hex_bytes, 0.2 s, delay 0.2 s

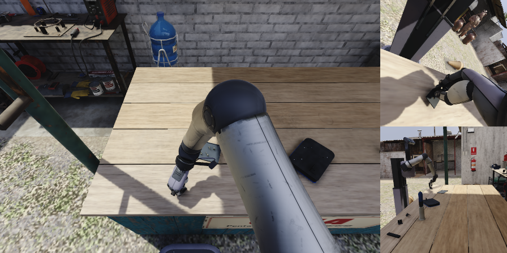R -36 612 209, 0 100 0, -56 0 -83, 0, tips 13 33 104, 20 46 105, 5 43 105, -9 34 54. Base. Head 0 50. Camera 646, 0 77 64, 100 0 0

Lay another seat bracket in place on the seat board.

7FC7FB7F87F17E4801FFF8037F280C8008008008008008008008007F0800800800800800
